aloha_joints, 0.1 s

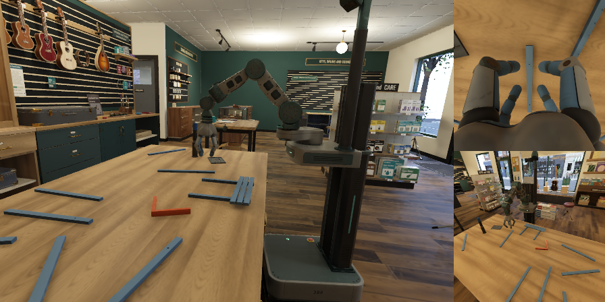R joints -32 38 35 98 0 48 -54, 611 43 115, 0 0 -100, 67 74 0, 56, tips 0 -37 158, 37 0 157, 0 37 157, -38 0 157. Torso joints 596. Base. Camera 474 1295 398, 2 -98 -21, -100 -3 4
[-0.563, 0.669, 0.604, 1.707, 0.004, 0.832, -0.951, 0.35, 0.000, -0.037, 0.158, 0.037, 0.000, 0.157, 0.000, 0.037, 0.157, -0.038, 0.000, 0.157, 0.596, 0.000, 0.000, 0.000]

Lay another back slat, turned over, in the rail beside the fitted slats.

[-0.560, 0.665, 0.615, 1.697, 0.004, 0.831, -0.950, 0.35, 0.000, -0.037, 0.158, 0.037, 0.000, 0.157, 0.000, 0.038, 0.158, -0.037, 0.000, 0.157, 0.596, 0.000, 0.000, 0.000]
